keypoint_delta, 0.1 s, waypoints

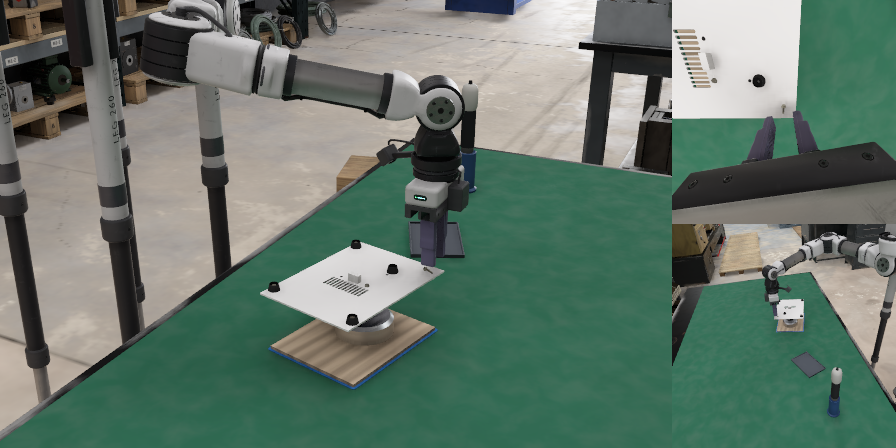R 136 539 1120, 1 100 0, 46 0 89, 26. Base. Camera 670, 0 40 92, 100 1 0

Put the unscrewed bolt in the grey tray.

R501500501497499499498500499 B500500500
